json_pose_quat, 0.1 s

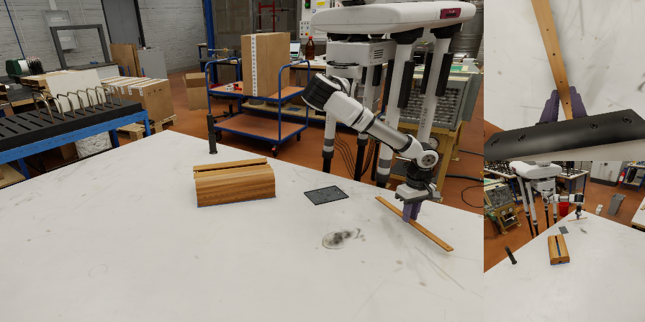R 335 400 38, 1 0 -100, 96 -27 1, 21. Base. Camera 1220 817 661, -47 -77 -42, -84 54 -5
{"arm": {"position": [0.335, 0.400, 0.038], "rotation": [0.002, 0.797, 0.604, 0.003], "gripper": 0.021}, "base": [0.000, 0.000, 0.000]}

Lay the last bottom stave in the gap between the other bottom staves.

{"arm": {"position": [0.355, 0.372, 0.060], "rotation": [0.001, 0.821, 0.570, -0.002], "gripper": 0.017}}
